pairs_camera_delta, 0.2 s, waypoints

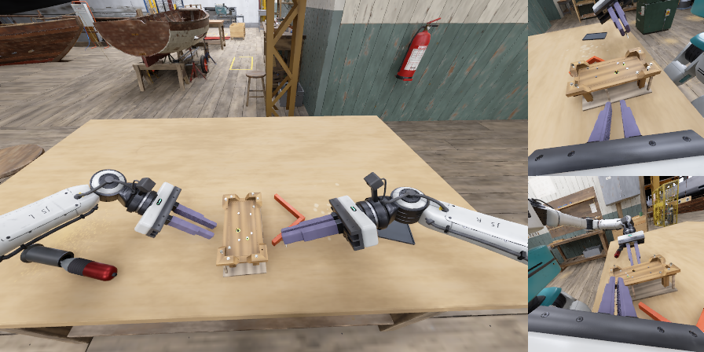R 53 134 425, -95 28 11, 1 -34 94, 6. L -153 151 529, 76 50 41, -5 68 -73, 20. Base. Camera 1276, 0 -73 -68

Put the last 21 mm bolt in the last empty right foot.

R: position x=-17 y=-1 z=-6 rotation rx=+7.5 ry=-4.5 rz=+2.0 grip=-6 | L: position x=+0 y=-1 z=-1 grip=-1 | base forward=+0 left=+0 turn_left=+0.0
